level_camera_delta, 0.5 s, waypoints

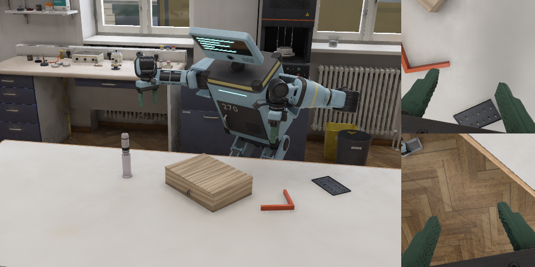R -266 651 2086, 0 100 0, -75 0 -66, 70. L 312 649 1622, 0 100 1, 32 -1 95, 70. Base. Camera 1643, 0 37 93, 100 -1 0

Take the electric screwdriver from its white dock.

R500500500 L501500500500500499500 B501510516
